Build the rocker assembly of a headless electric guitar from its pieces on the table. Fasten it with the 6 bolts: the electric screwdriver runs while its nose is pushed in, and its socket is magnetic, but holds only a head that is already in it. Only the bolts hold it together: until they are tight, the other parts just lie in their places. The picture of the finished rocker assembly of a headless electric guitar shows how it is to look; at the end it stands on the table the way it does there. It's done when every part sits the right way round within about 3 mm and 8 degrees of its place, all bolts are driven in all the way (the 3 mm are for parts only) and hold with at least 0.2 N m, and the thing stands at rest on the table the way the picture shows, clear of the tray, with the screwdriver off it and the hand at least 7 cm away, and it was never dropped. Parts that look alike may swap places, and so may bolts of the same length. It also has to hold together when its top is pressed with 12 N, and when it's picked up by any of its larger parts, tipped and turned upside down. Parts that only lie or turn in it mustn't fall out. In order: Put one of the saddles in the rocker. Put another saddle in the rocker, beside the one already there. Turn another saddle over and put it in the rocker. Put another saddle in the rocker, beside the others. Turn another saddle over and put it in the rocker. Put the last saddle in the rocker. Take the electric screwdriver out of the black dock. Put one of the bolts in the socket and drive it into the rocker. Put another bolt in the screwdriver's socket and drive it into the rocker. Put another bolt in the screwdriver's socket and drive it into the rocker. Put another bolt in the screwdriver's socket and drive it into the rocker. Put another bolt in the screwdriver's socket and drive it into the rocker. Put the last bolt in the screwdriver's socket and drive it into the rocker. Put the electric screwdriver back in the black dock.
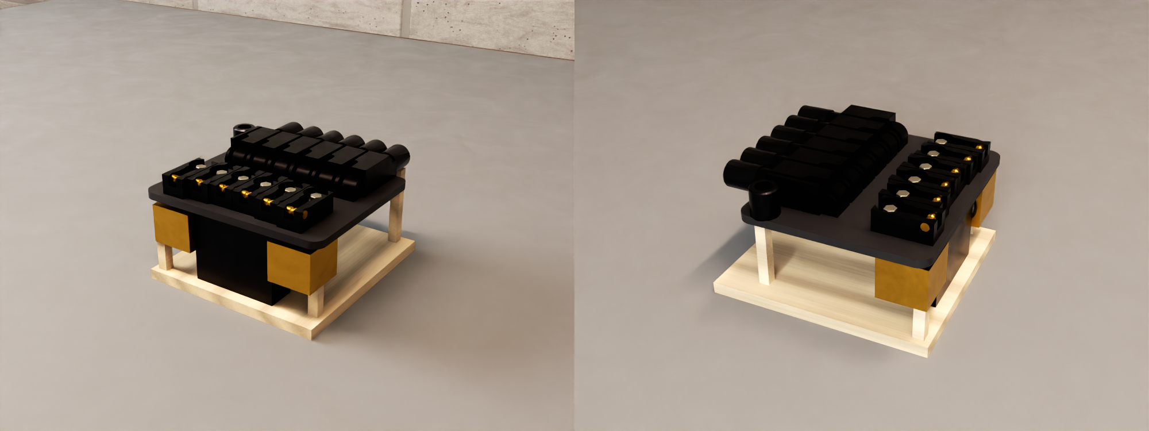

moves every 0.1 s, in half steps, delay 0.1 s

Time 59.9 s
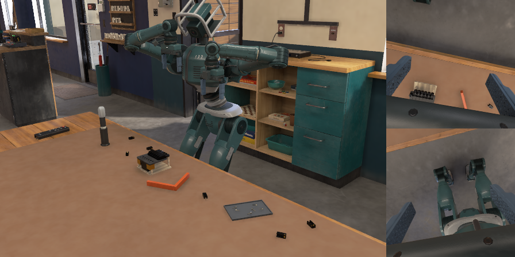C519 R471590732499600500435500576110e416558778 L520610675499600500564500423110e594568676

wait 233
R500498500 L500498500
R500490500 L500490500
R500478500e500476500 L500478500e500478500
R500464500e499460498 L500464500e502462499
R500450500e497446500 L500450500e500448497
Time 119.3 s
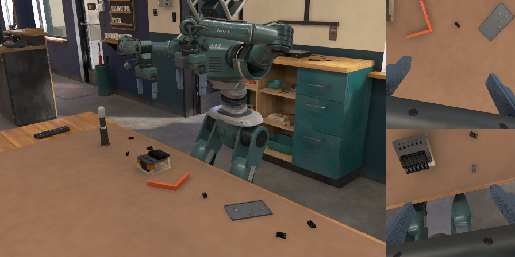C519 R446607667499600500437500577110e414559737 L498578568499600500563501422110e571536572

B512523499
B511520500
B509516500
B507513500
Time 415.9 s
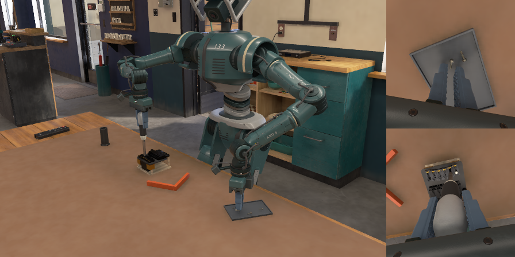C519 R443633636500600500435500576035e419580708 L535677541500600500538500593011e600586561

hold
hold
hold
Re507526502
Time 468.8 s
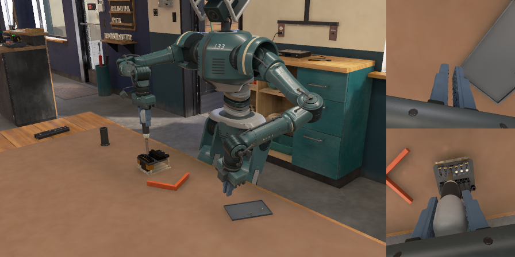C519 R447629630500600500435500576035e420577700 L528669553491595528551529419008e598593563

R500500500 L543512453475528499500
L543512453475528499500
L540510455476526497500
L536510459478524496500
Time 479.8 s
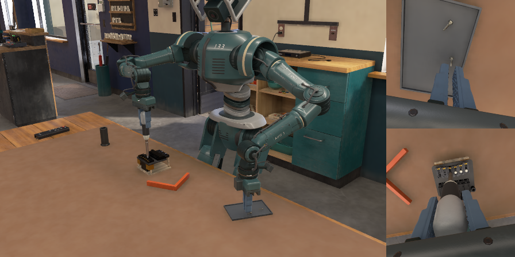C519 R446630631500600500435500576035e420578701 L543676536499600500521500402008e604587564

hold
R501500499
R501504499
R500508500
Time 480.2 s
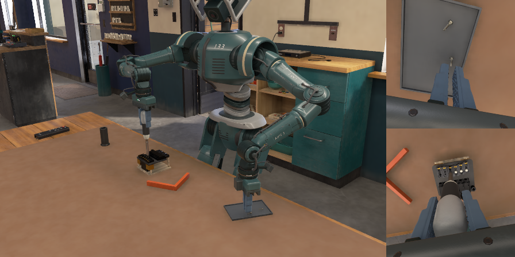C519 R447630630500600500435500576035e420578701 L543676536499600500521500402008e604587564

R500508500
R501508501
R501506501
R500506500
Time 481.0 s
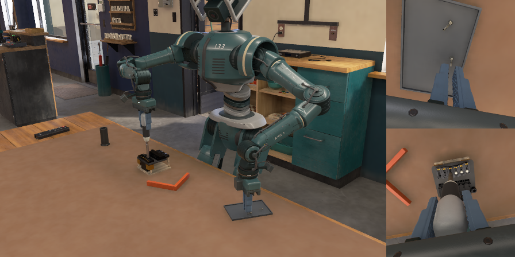C519 R447632630499600500435500576035e420579701 L543676536499600500521500402008e604587564

hold
hold
hold
hold
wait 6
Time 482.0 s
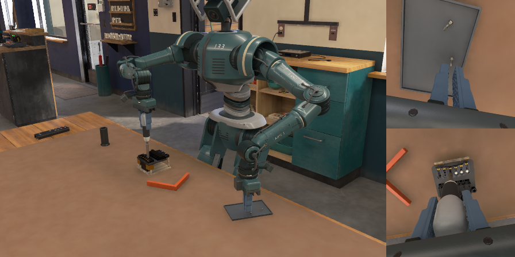C519 R447632630499600500435500576035e420579701 L543676536499600500521500402008e604587564

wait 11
R500498500501500499500
R500502500
R501506499
R503512500
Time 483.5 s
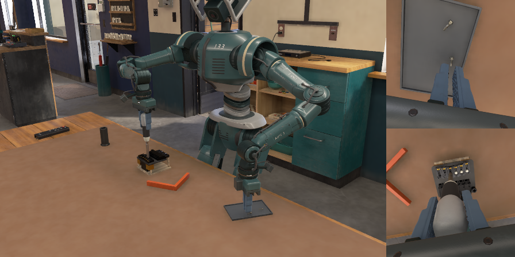C519 R447632630500600500435500576035e420579701 L543676536499600500521500402008e604587564

hold
hold
hold
hold
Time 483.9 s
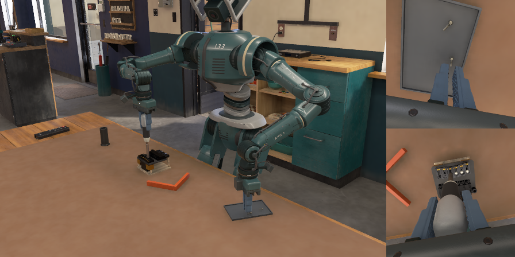C519 R447633630499600500435499576035e421579701 L543676536499600500521500402008e604587564

hold
hold
hold
Re507528505
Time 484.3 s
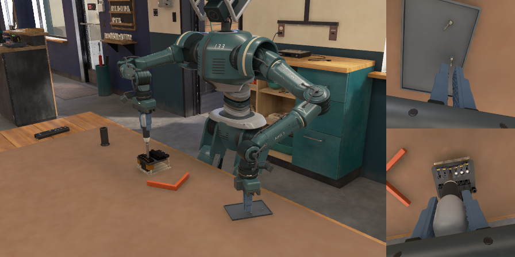C519 R447633630499600500435499576035e421579701 L543676536499600500521500402008e604587564

R501508501
L500502500500500500503
L500504500
R501508501 L499508501
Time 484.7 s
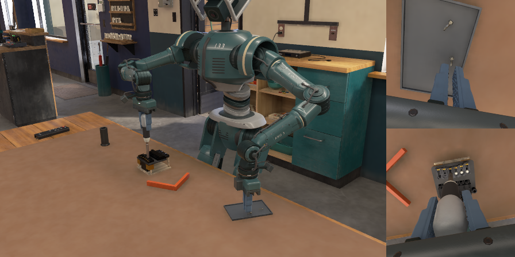C519 R447633630499600500435499576035e421582701 L543676536499600500521500402011e603587564

L500510500
R501510501 L500512500
L500512500
L500512500
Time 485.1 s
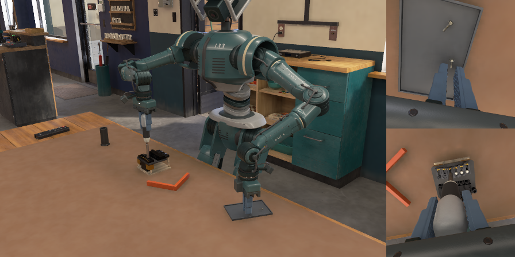C519 R447633630499600500435499576035e421583701 L543678536499600500521500402011e603588564

L500510497
L499510499
R501510501 L500508500
L500500500
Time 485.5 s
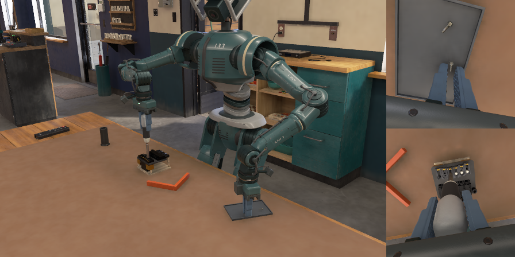C519 R447633630499600500435499576035e421583701 L543680536499600500521500402011e602590564

hold
hold
hold
hold
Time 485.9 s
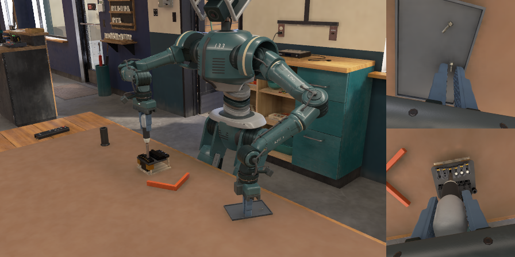C519 R447634630499600500435499576035e421583701 L543680536499600500521500402011e602590564

hold
hold
hold
L500500500500500500489
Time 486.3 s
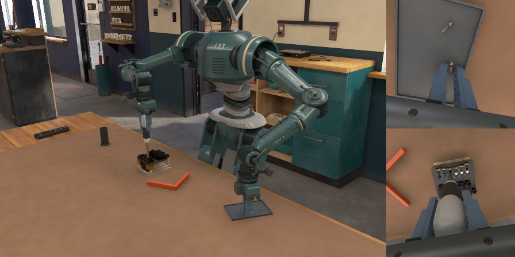C519 R447634630499600500435499576035e421583701 L543680536499600500521500402011e602590564

R501510501
hold
hold
hold
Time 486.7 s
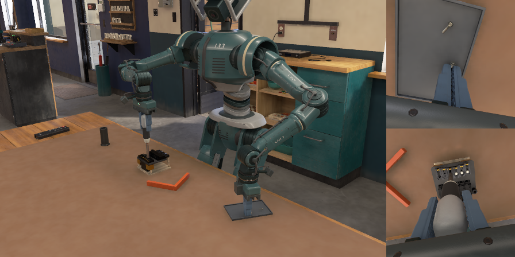C519 R447634630499600500435499576035e421583701 L543680536499600500521500402002e602590564

hold
hold
R501510501
hold
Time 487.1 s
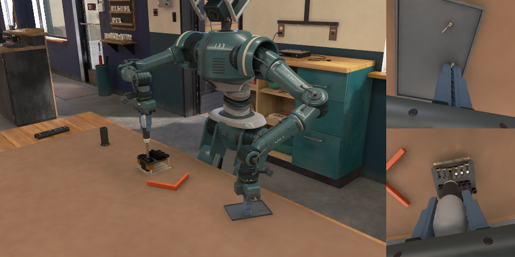C519 R447634630499600500435499576035e422583701 L543680536499600500521500402002e602590564

hold
hold
hold
R501510501
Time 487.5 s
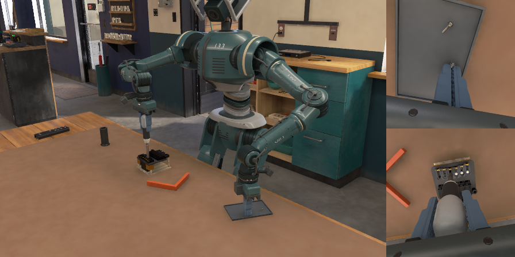C519 R447634630499600500435499576035e422583701 L543680536499600500521500402002e602590564

hold
hold
hold
hold
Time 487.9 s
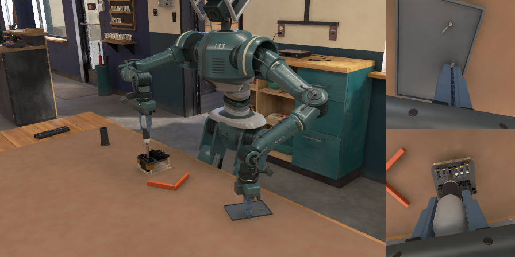C519 R447634630499600500435499576035e422583701 L543680536499600500521500402002e602590564

hold
hold
hold
R501510501
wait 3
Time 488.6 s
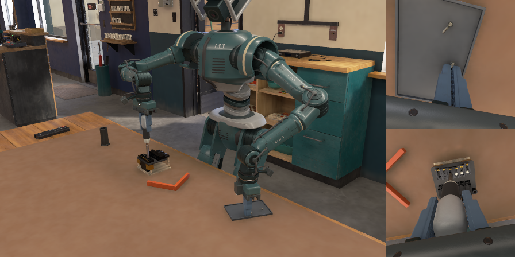C519 R447634630499600500435499576035e422583701 L543680536499600500521500402002e602590564

hold
hold
Re512542505
hold
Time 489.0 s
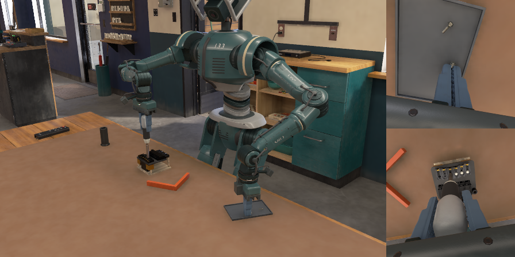C519 R447634630499600500435499576035e422583701 L543680536499600500521500402002e602590564

hold
hold
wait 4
R500508500 L499496499
R500506500 L497490500
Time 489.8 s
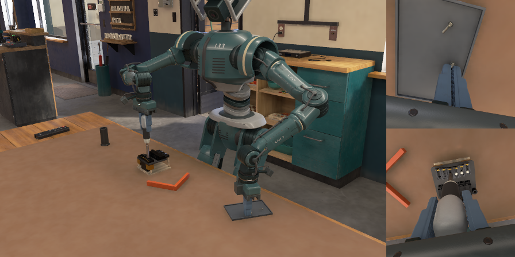C519 R447634630499600500435500576035e423588701 L543680536499600500521500402002e602590564

R500502500 L496480504503498500500
R501498501 L492474510506494500500
R501492501 L483474520510488502500
R503488500 L473478533515482502500
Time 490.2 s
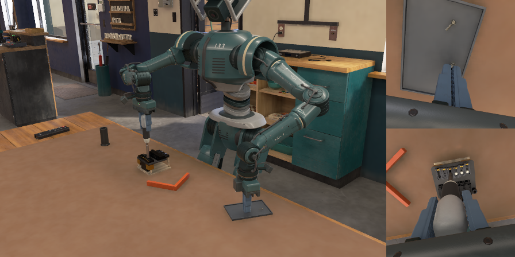C519 R447634630499600500435500576035e423587701 L542677537499600502523502403002e603588564

R501480499 L464486543521476502500
R503472497 L457492547525472504500
R503474497 L454492547527472503500
R506476497 L454490547525472501500
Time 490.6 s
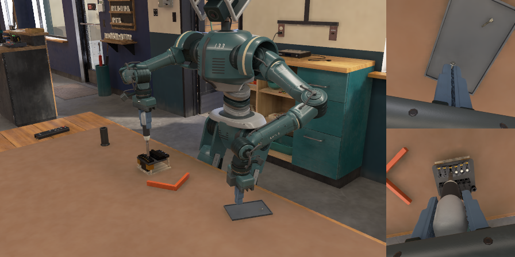C519 R447630630500600500435500576035e423586700 L535673545495599515538516409002e601590563

R509478495 L457488547527472500500
R515478492e496480487 L457488547527472500500
R518480490e495470486 L457488547527474497500
R519482488 L455488546527474494500
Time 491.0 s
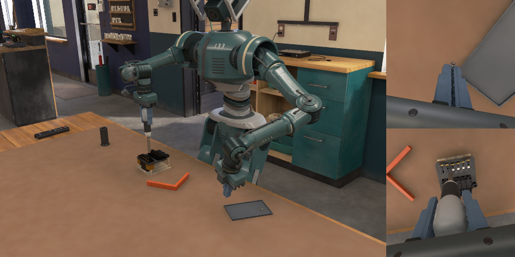C519 R449626629500600500435500576035e422584698 L525670555490594533556532424002e596596564

R519482488 L455486546527474494500
R519482488 L456488550527474494500
R520482487e501484480 L459488550529474493500
R520484487 L459486548530476492500
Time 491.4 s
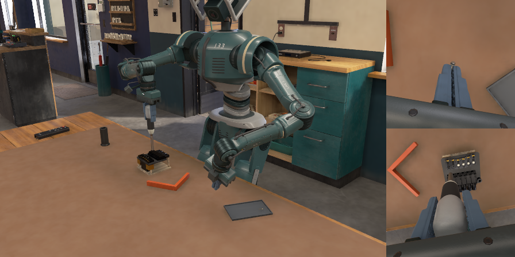C519 R453622627500600500435500576035e423580694 L516667566486586548570543443002e590601564

R520484487e501476480 L457486547530478492500
R520484487 L455486549529478490500
R521484484e505478479 L455486552529478487500
R519484485 L455484549529480487500
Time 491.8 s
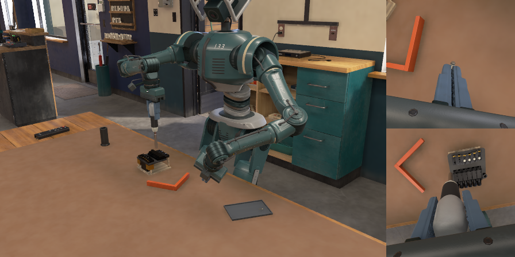C519 R457619624500600500435500576035e423576690 L507664576482575563581548466002e585607566

R519482485 L454484547529480487500
R519484485 L454486547530480486500
R521482484 L452486546532482485500
R520482487e505478479 L454488542532484485500
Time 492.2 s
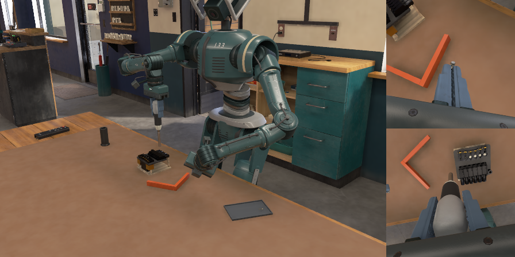C519 R461616621500600500435500576035e425573685 L497661586479562576589543489002e577611569

R520482487 L455488543531484483500
R520482487e507472481 L457484545531486483500e465518512
R520482487 L455482546531488483500
R518486490 L457486545529488482500
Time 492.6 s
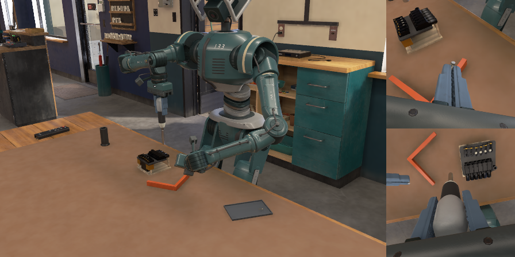C519 R466612618500600500435500576035e426569680 L487658595477546586594532509002e569616572

R515492489 L457486545531488480500
R512496492 L453482543531490480500
R509502495 L454482544531492480500
R506506497 L460486545528494483500
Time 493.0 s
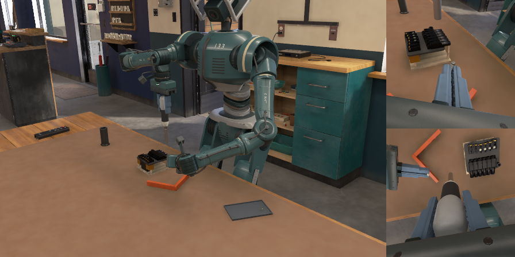C519 R469611615500600500435500576035e428567677 L477654604475529592597515522002e560620576

R503510497 L471490542520496487500
R501510499 L478492539513498491500
R501508501 L486496529507498496500
L492498518
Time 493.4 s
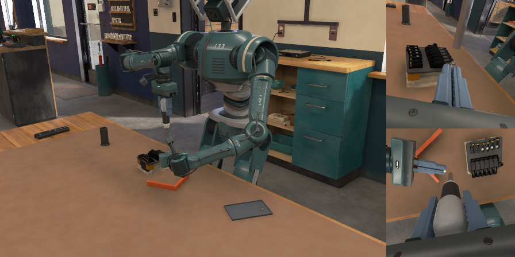C519 R470613615500600500435500576035e428569676 L470652613475517595597501526002e554623581

R500500500 L498500510
hold
hold
L500498500
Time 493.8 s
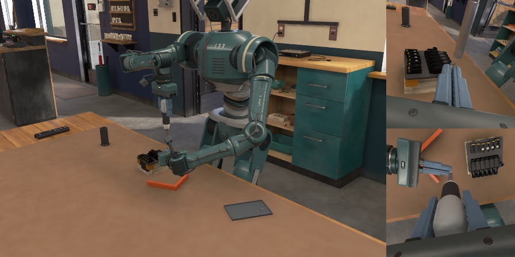C519 R470613615500600500435500576035e428569677 L469652615474516595596501526002e554624582

hold
hold
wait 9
R500500500
R499504499
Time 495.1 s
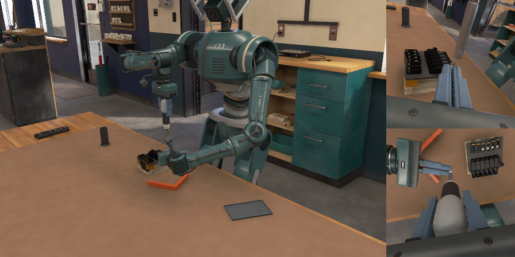C519 R470613615500600500435500576035e428569677 L469652615474516595596501526002e554624582

R496508498
R497510500
R499510501
R499508501
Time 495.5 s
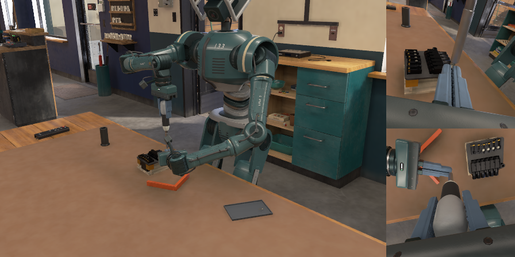C519 R469615615500600500435500576035e428570677 L469652615474516595596501526002e554624582

R499508501
R500508500
R500510500
R500512500
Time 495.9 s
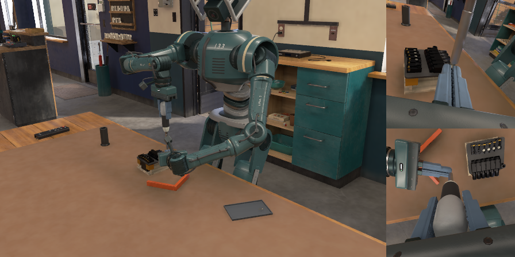C519 R469616615500600500435500576035e428571677 L469652615474517595596500526002e554624582

R500512500
R500512500
hold
hold
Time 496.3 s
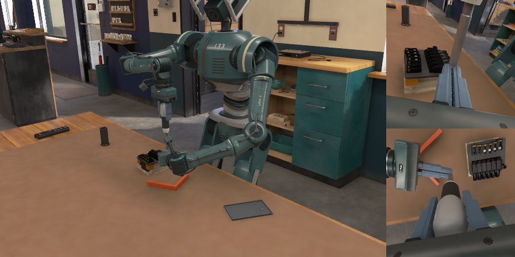C519 R469618615500600500435500576035e428571677 L469652615474517595597500526001e554624582

hold
R501502501
R500500500
R500498500
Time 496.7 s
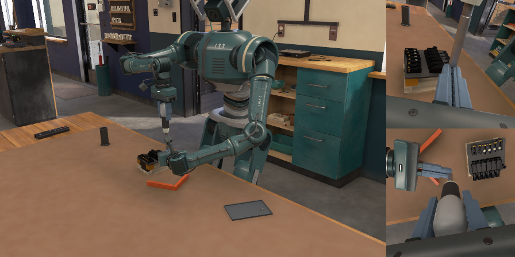C519 R469617615500600500435500576035e428571677 L469652615474517595597500526001e554624582

L500498500
hold
hold
hold
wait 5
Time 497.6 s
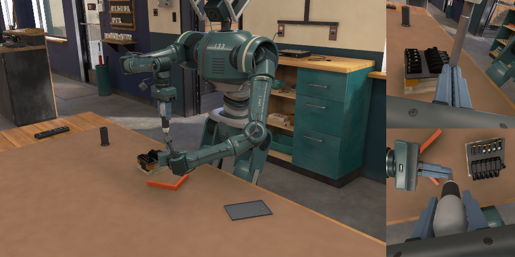C519 R469617615500600500435500576035e428571677 L469652615474516595596501526002e554624582

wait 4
L500498500500500500515
L500498500500500500509
hold
R503500500
R501498499
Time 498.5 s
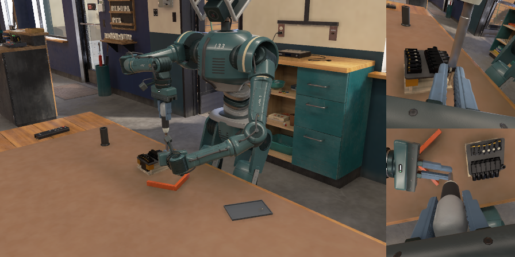C519 R469617615500600500435499576035e428571677 L469652615474517595596500526011e554624582

R503494500
R501488501
R500480500
R499476499
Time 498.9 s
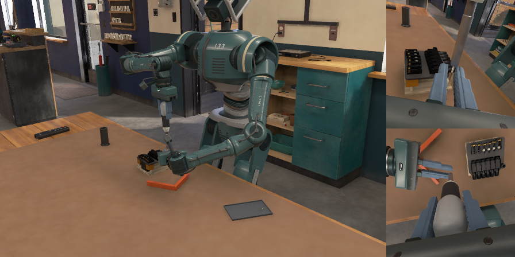C519 R469616615500600500435500576035e428571677 L469651615474516595596501526011e554624582

R500480500
R500486500
R500492500
hold
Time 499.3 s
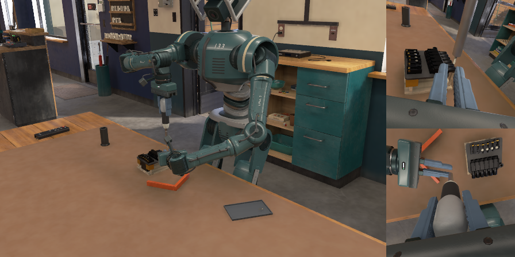C519 R469613615500600500435500576035e428569677 L469652615474516595596501526011e554624582

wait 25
L500500497
R497500503 L502500493
R491502505 L506498486499500501500
R485502508 L514498477496502504500
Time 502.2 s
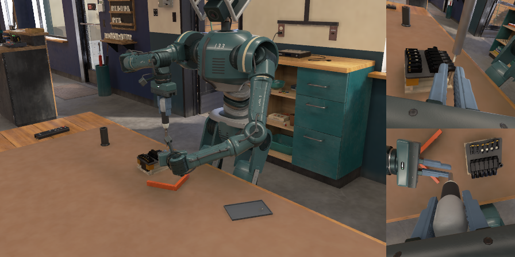C519 R469613615500600500435500576035e428569677 L470652614474516595596501526011e554623582

R481502512e489494518 L521500470490502509500
R475502514 L529506466484504515500
R472504517 L536510465478506520500
R471504518 L540514467475508523500e537482478
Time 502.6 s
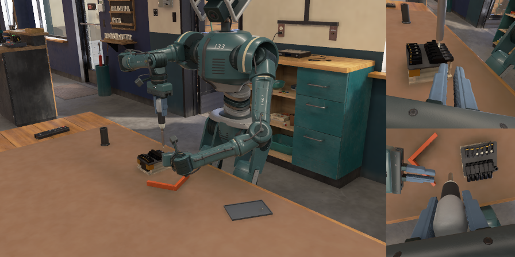C519 R464614617500600500435500576035e426568681 L475652608474523594597511524011e558622579

R471504518 L541516468472508523500
R474502518 L541514468472510523500
R474502518 L541512468472512523500
R472504520 L543510467472514523500
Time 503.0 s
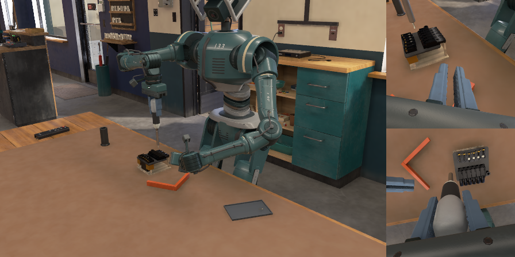C519 R459615621500600500435500576035e423569686 L483655601475537589594531513011e566619574

R469506520 L546510467472514523500
R472506520 L545510470473514521500
R475506517 L545510470473516521500
R479510516 L544512468472518520500
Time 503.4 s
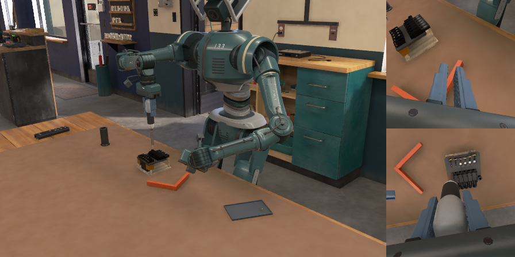C519 R452616625500600500435500576035e421570693 L493657595477551583588547496011e575615571

R484514512 L541512465474518518500
R490516509 L540512464474518518500
R494518505 L540514464474520518500
R497520503 L541514465474522518500
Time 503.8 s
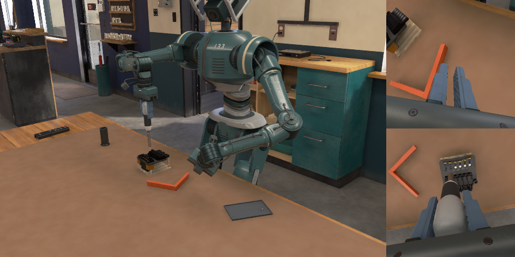C519 R449620628500600500435500576035e420572697 L502660588479563574579556474011e582611569

R500522500 L542514462475522517500
R500520500 L543512461474522516500
R499516499 L542510462475522514500
R497514500 L541508465475524514500
